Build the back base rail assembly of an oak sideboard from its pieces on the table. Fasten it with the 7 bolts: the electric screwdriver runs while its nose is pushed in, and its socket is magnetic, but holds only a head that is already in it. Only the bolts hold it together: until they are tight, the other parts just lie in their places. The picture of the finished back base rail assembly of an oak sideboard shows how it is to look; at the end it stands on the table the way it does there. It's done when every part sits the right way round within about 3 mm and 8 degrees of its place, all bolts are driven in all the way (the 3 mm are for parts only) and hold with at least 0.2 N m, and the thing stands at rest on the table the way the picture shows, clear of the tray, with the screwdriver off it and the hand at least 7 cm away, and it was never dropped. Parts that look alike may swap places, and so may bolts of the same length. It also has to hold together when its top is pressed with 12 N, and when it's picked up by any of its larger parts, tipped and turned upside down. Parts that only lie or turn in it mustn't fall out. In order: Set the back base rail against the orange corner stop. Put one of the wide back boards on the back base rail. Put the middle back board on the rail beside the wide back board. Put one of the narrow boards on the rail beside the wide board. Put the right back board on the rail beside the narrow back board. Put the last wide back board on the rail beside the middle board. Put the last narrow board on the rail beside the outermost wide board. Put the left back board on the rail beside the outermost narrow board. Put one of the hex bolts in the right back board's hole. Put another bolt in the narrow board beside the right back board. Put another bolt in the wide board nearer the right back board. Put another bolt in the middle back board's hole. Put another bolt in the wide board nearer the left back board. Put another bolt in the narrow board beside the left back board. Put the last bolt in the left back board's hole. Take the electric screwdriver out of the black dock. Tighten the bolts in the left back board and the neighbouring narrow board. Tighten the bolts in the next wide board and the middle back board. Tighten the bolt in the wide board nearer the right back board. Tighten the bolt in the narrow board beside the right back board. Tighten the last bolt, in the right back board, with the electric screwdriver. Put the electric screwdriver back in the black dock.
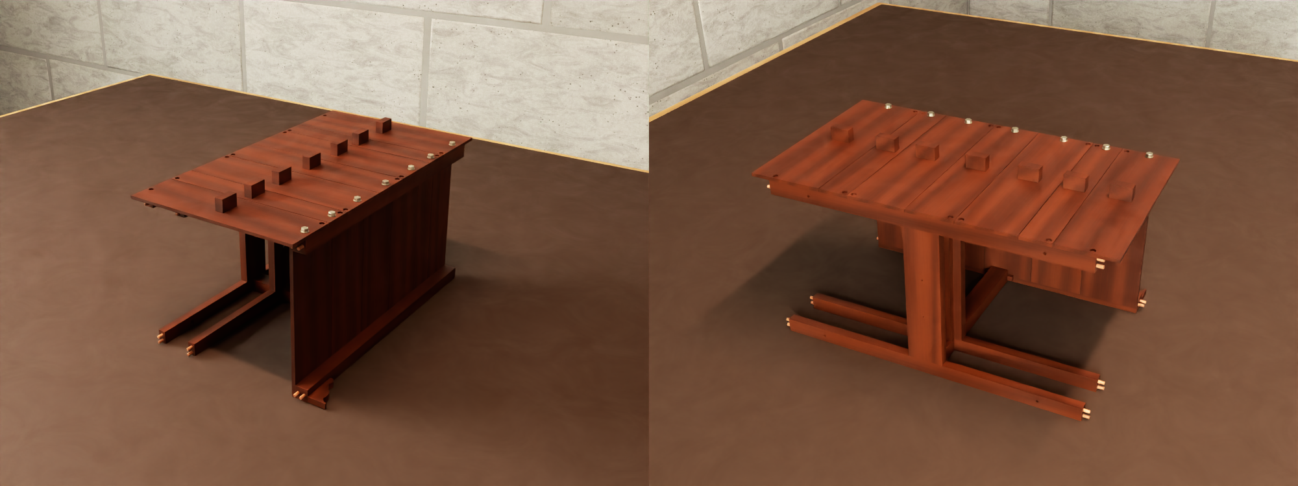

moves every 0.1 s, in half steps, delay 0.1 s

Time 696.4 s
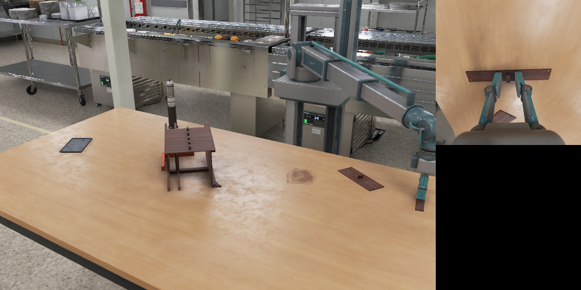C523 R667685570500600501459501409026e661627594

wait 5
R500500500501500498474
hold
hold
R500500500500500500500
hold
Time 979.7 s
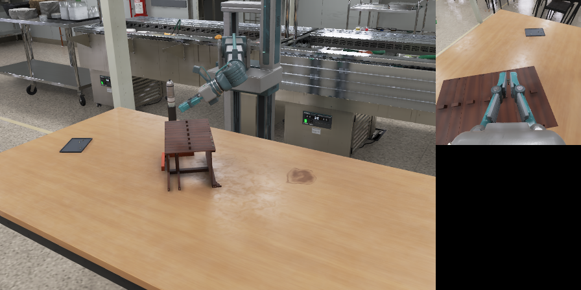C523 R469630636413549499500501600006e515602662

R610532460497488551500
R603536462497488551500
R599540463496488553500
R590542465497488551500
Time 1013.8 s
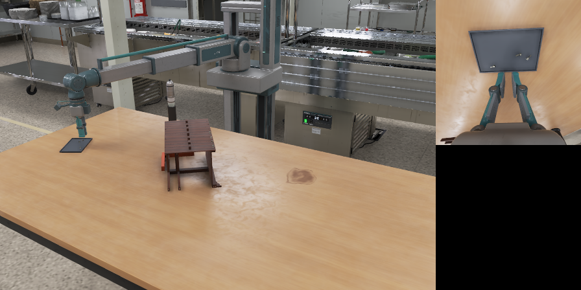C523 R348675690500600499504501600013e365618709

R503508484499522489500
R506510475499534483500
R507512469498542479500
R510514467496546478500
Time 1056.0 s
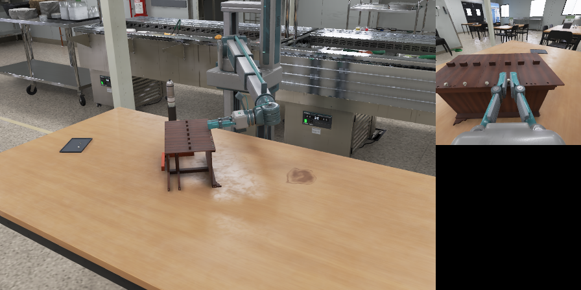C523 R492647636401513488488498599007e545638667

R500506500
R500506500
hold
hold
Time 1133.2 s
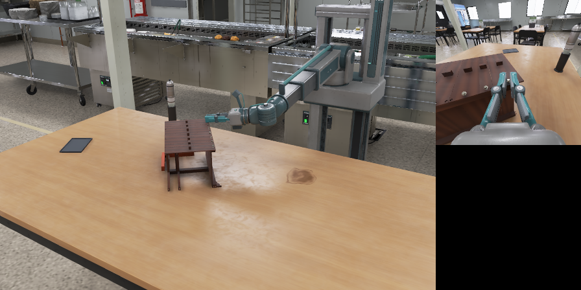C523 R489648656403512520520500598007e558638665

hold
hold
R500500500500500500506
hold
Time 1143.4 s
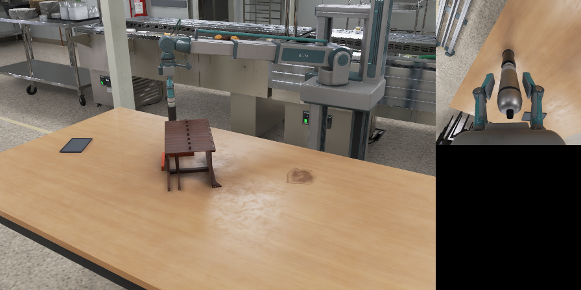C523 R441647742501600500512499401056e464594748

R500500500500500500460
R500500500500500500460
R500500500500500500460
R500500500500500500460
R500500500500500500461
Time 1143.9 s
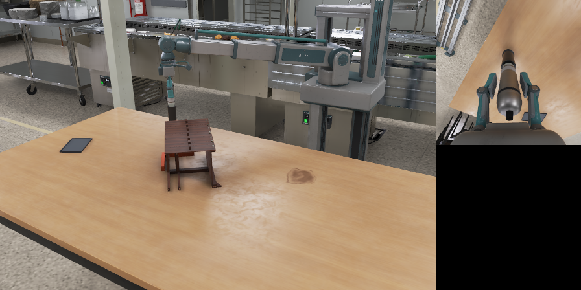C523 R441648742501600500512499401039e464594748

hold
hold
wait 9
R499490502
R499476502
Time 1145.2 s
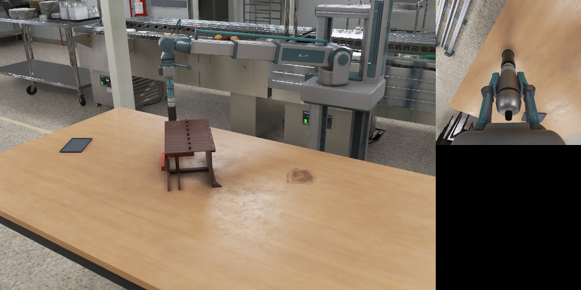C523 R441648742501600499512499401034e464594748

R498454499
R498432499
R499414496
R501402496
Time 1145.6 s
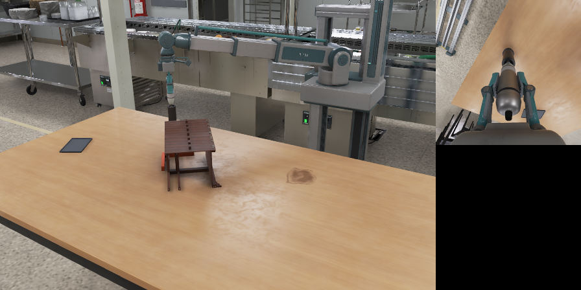C523 R440643742501600500512499401034e464590748

R501388496
R499384496
R507384485
R518394470
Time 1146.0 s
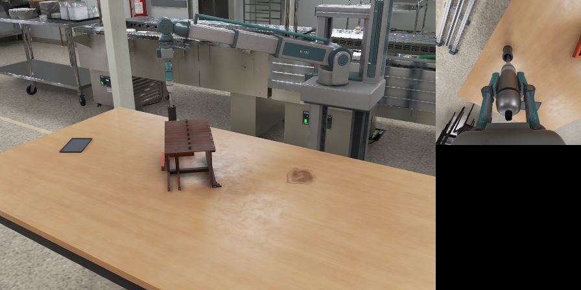C523 R440625741501600500512499401034e463576748

R534414441
R549438415
R560458393
R566466378
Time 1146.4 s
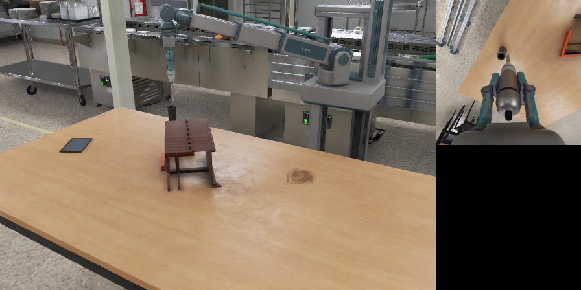C523 R445612732501600500512499401034e466563741

R568472372
R569474370500498500500
R569474370
R568472372
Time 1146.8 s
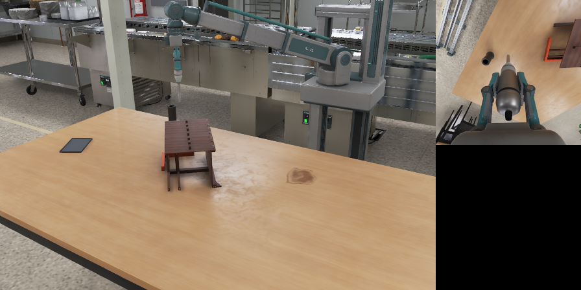C523 R455608713501600500512500401034e476560725

R571472371500500500500
R575472370
R575472370
R575470370
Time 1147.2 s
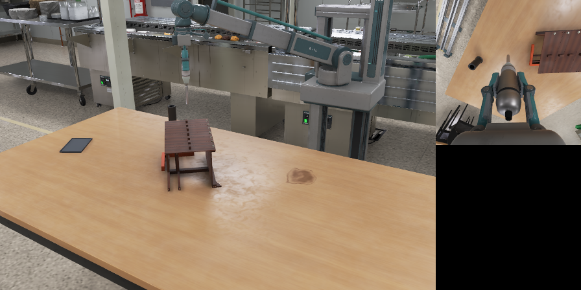C523 R465605696500600500513500401034e485556707

R573470370
R571470369
R571472369
R572476372
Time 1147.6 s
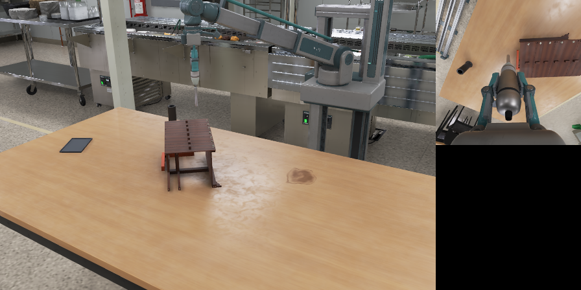C523 R477600674500600500513500401034e495552690

R559488395
R544504425
R525512459
hold
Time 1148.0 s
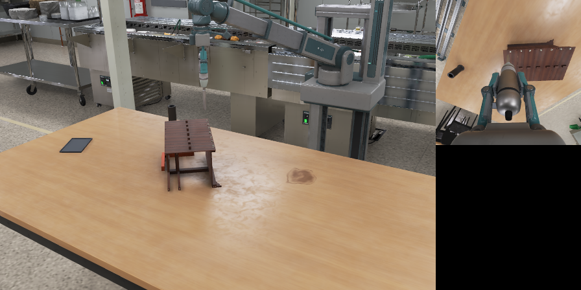C523 R486599658500600500513500401034e503550674

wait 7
R500498500
hold
hold
hold
hold
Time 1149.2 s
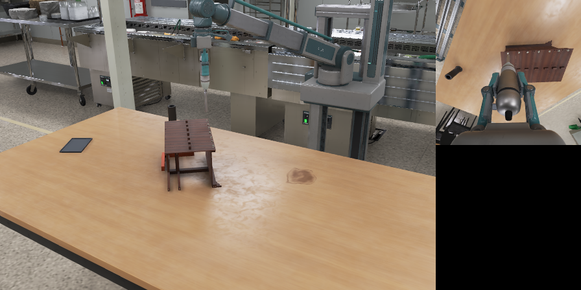C523 R487600656501600500513500401034e504552672

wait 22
R500506500
R498518499501500498500
R498528499
R498528499
R499518502501500498500
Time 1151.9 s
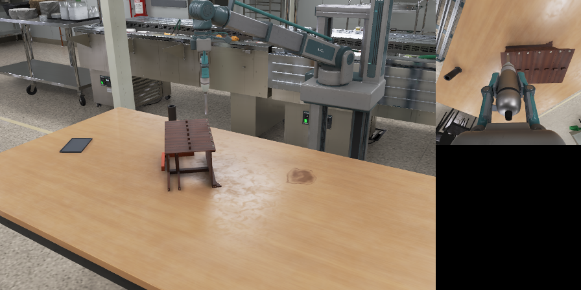C523 R487602656501600500513500401034e504554672

hold
hold
R500502500
R500506500
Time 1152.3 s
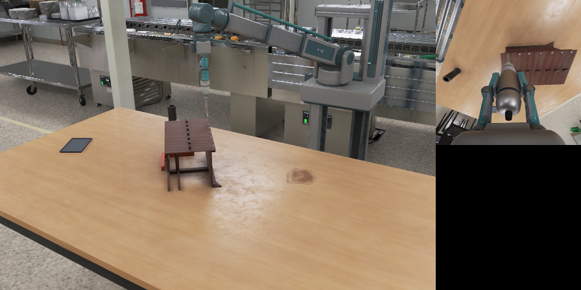C523 R486605657502600500513500401034e503556672

R500508500
R500506500
R500506500
R500504500
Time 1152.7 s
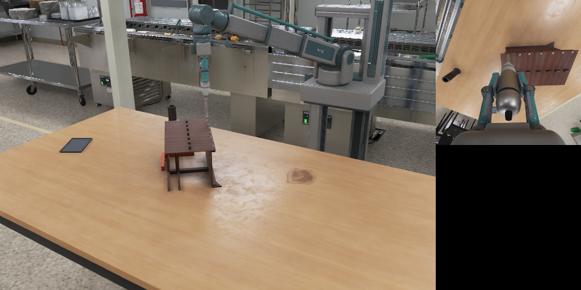C523 R486606657502600500513500401034e503557672

R500506500
R500506500
R500506500
R500506500
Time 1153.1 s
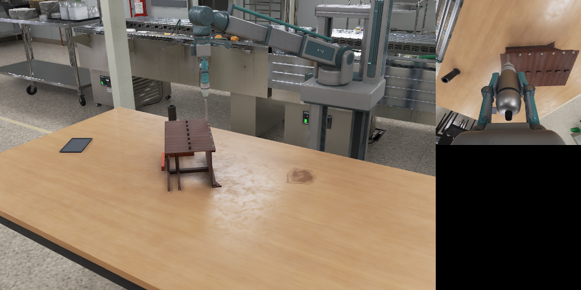C523 R486607656502600500513500401034e503558672

R502506501
R502506501
R502506501
R500506500
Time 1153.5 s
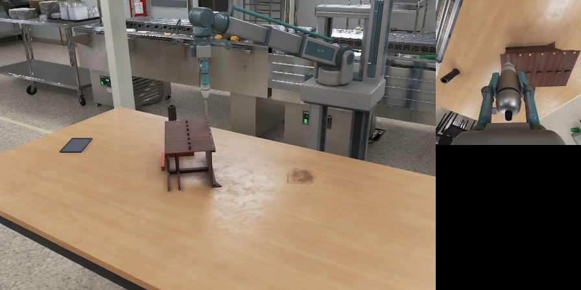C523 R486608657502600500513500401034e503559672

R500508500
R500510500
R500510500
R500510500
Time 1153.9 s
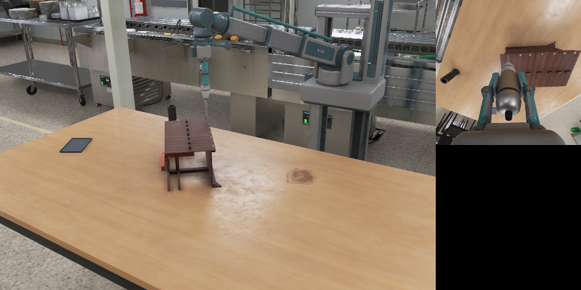C523 R487609657502600500513500401034e503560672

hold
R500510500
R500510500
hold
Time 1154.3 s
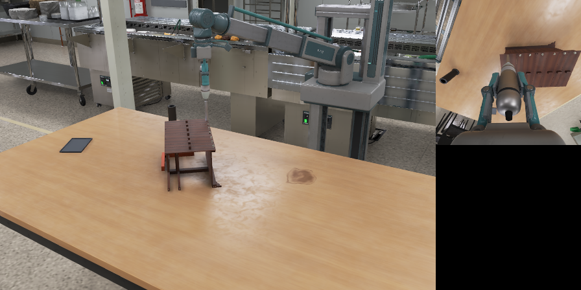C523 R487609656502600500513500401034e503560672

hold
hold
hold
hold
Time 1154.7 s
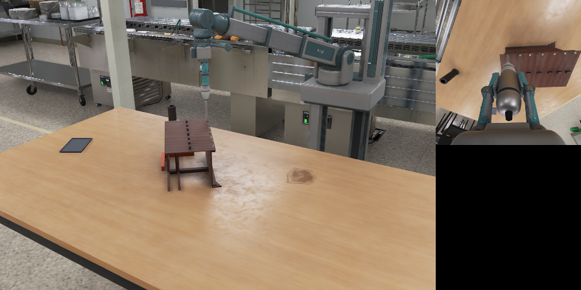C523 R487610656501600500513500401034e503561672

hold
hold
hold
R500508500
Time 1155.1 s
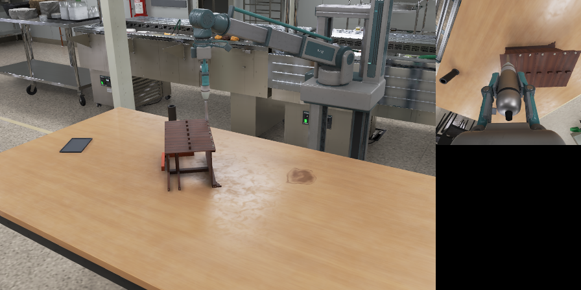C523 R486610656502600500513500401034e503561672

R500510500
hold
R500512500
hold
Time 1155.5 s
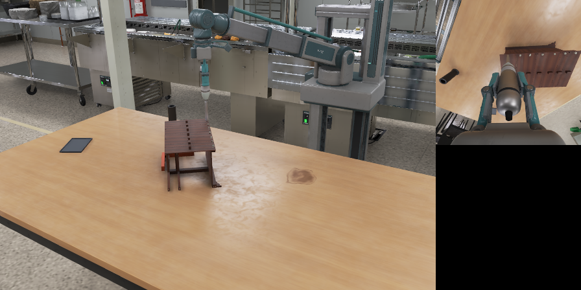C523 R486610656501600500513500401034e503561672

hold
R500510500
R500512500
hold
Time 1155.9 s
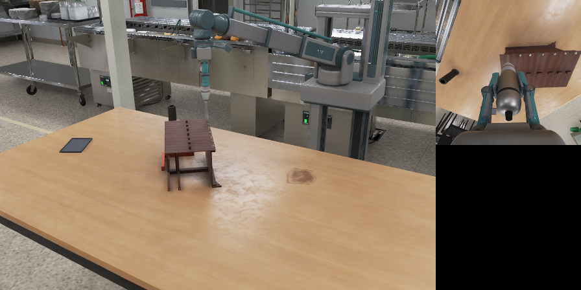C523 R487610656501600500513500401034e503561672

hold
hold
R500512500
hold
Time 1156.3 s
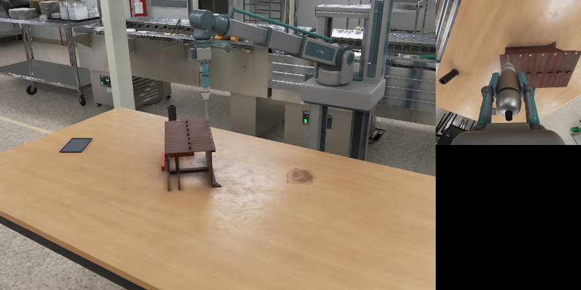C523 R487611656501600500513500401034e503561672

hold
R500514500
hold
R500512500
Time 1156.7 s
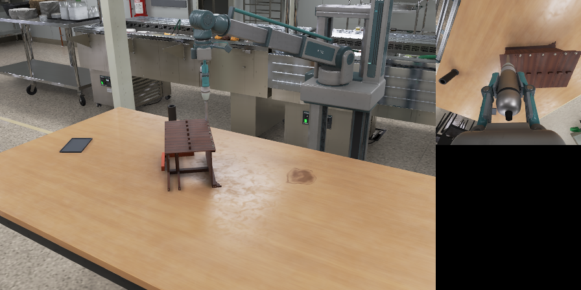C523 R487611656501600500513500401034e503562672

hold
hold
R500514500
hold
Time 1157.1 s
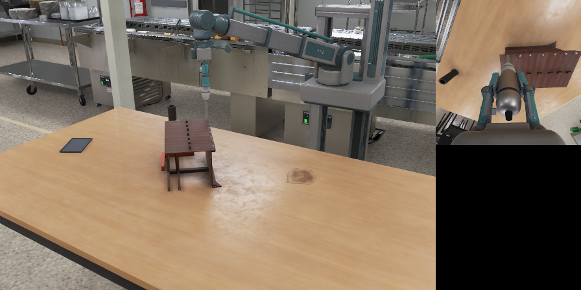C523 R487611656501600500513500401034e504562672

hold
hold
hold
hold
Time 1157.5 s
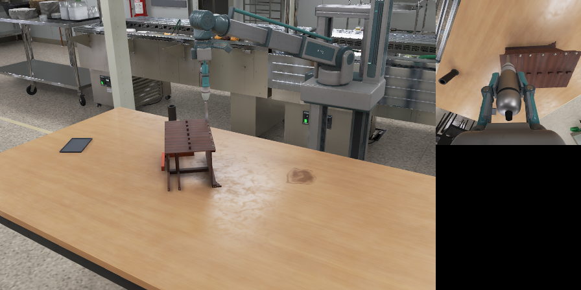C523 R487611656501600500513500401034e504562672

hold
hold
hold
hold
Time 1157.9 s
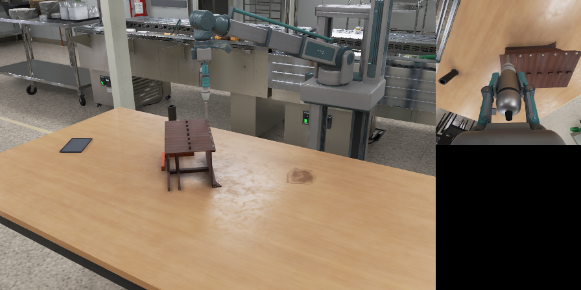C523 R487611656501600500513500401034e504562672

R500514500
hold
hold
hold
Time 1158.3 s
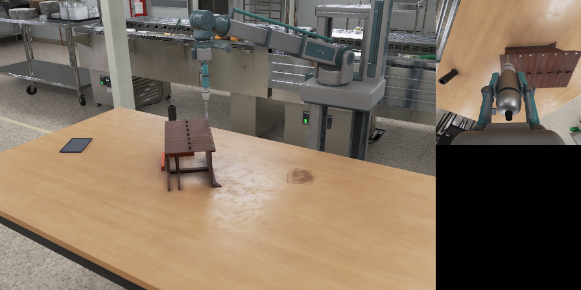C523 R487611657501600500513500401034e504562672

R498512499
hold
R498514499
hold
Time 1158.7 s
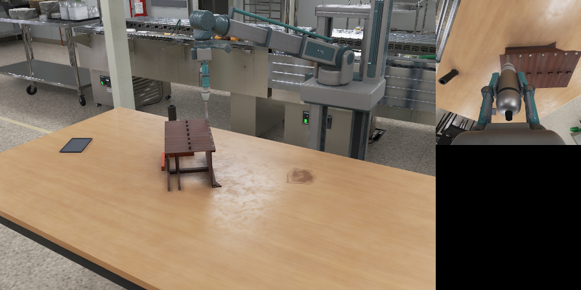C523 R487611656501600500513500401034e503562672

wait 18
R500514500
R504508495506500502500
R510502488511500505500
R518500474519500512500
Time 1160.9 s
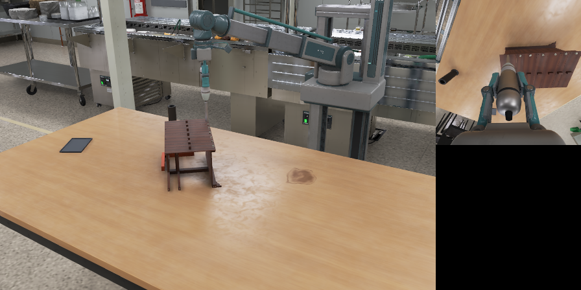C523 R487611656501600500513500401034e504562672

R528502463528500519500
R535508452534500525500
R537514448537500528500
R536518450537500528500
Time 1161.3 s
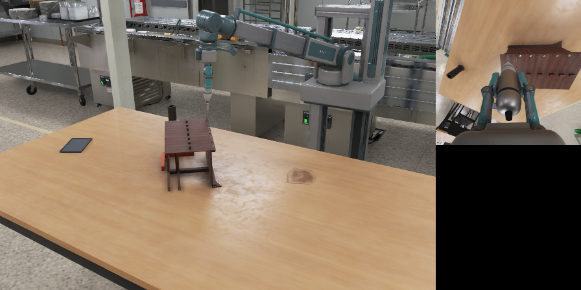C523 R490611652493599512512513402034e511562662

R535518454536500528500
R526512464527500521500
R515504477
R501490498501500502500
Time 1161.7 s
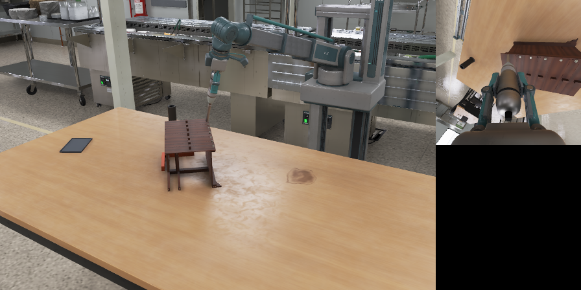C523 R496613644479593530509533406034e523566646

R490476514490500493500
R483472516481498486500
R478476512475498480500
R474480505470498476500
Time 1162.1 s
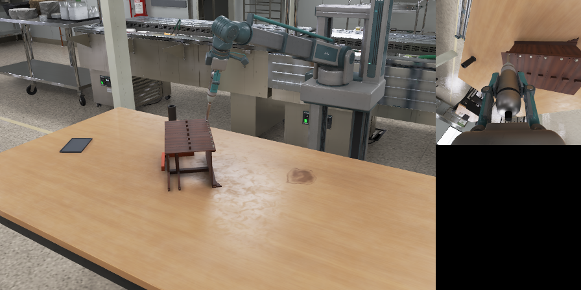C523 R495611645480594528509531405034e521564647

R470482501466498475500
R471482500464500474500
R471484500466500475500
R477486499475500480500
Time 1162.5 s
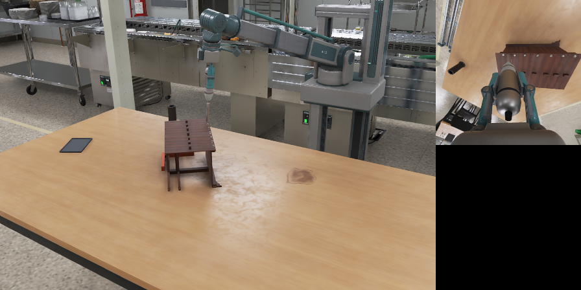C523 R491608645491599515513516402034e511559656

R485490500485500487500
hold
hold
hold
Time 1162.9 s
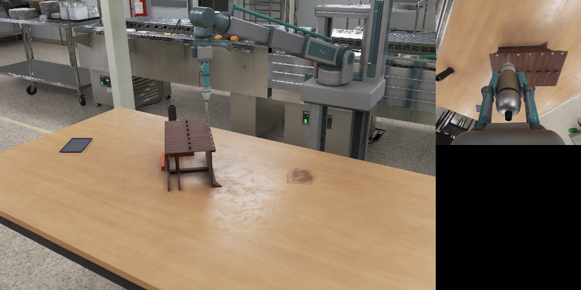C523 R488607645502600501514501401034e504558661

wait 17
R500502500498500499500
R500506500
R502508501
R502508501498500499500
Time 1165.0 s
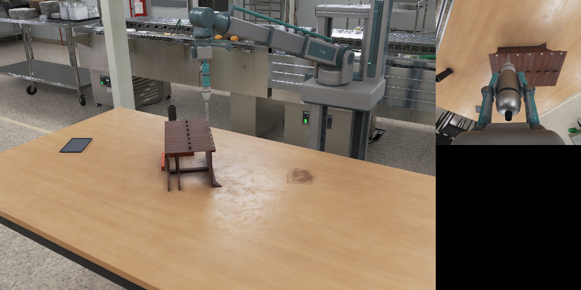C523 R488607645502600501514500401034e504558661

R502506501
R500506500
R500506500
R500508500
